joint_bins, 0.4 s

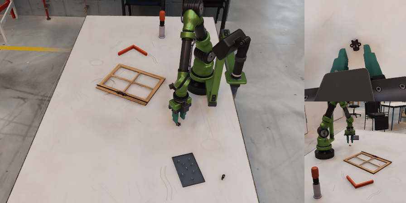R joints -40 21 29 127 -28 42 -56, 131 295 44, 0 0 -100, 80 59 0, 33. Camera 219 1229 1043, 3 -72 -69, -100 -4 -1

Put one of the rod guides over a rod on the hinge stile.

123 137 123 129 122 117 138 59
